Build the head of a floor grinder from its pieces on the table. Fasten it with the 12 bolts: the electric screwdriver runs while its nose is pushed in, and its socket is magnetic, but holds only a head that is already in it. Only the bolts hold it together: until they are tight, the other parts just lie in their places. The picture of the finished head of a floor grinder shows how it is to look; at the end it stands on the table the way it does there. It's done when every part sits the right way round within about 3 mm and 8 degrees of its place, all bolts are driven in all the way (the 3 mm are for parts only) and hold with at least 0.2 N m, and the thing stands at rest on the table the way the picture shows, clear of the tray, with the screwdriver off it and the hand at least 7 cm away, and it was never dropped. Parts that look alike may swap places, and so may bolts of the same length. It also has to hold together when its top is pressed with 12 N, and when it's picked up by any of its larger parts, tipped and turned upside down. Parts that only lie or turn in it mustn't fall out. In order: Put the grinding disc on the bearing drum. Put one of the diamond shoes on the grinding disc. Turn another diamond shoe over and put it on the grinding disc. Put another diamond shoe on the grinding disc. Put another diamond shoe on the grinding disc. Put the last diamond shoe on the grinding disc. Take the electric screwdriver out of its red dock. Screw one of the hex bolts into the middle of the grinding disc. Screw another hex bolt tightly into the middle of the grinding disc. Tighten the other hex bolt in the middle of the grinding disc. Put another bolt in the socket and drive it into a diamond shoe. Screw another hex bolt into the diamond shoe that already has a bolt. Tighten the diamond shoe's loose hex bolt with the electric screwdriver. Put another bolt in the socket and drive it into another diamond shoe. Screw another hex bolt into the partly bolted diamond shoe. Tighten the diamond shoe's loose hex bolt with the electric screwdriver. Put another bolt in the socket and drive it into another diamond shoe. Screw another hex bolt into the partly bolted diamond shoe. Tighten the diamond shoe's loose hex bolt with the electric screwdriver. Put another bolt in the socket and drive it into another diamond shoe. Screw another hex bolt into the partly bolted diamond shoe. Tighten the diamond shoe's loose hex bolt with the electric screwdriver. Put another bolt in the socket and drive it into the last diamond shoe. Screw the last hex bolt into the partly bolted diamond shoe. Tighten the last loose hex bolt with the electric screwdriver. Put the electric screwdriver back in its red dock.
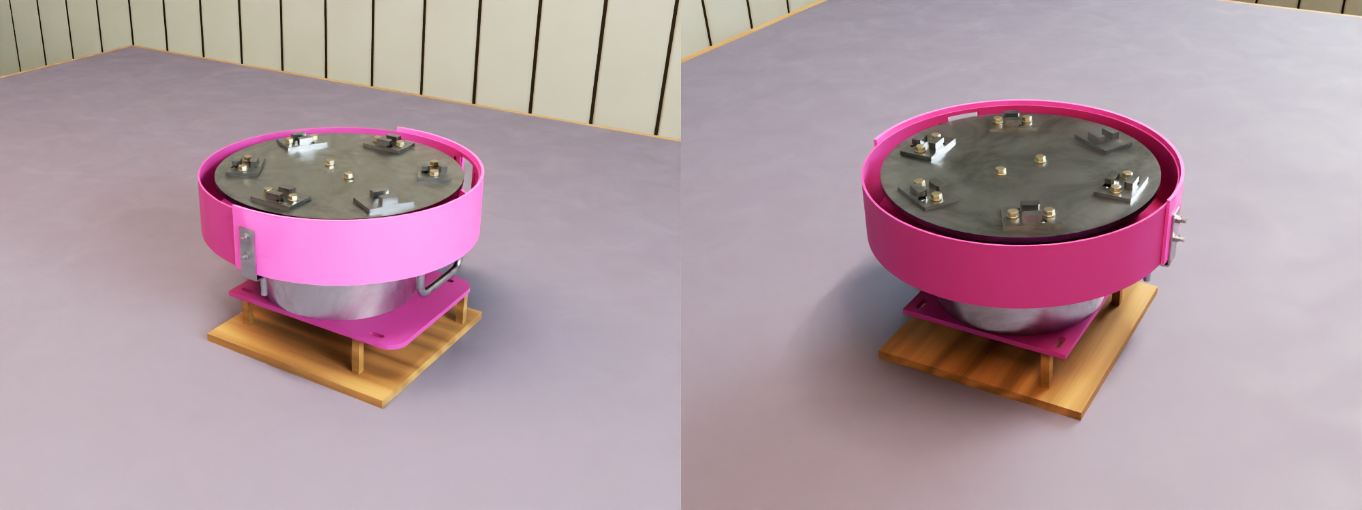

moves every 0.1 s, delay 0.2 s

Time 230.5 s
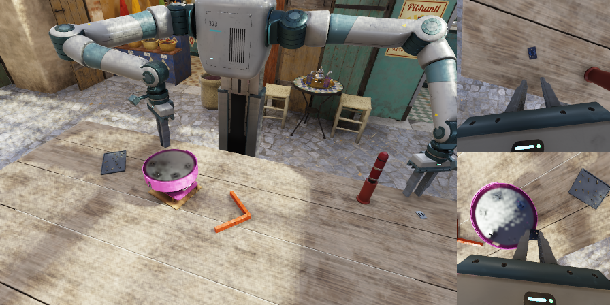C536 R445635448499600501446499584022e367553482 L673667418499600500400499490036e665542482

R505507497
hold
hold
R500500501
hold
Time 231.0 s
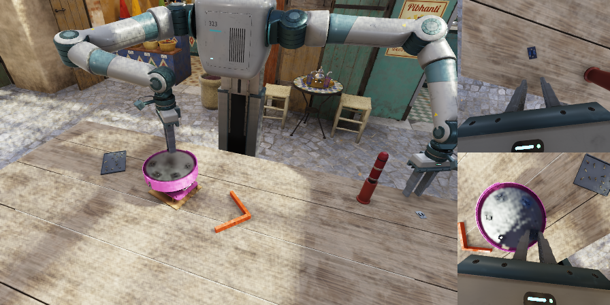C536 R449638445500600500456500590022e372556477 L673667418499600500400499490036e665542482

hold
hold
hold
hold
R499499501500501500500
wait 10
R498500501
R496500499
R491501497
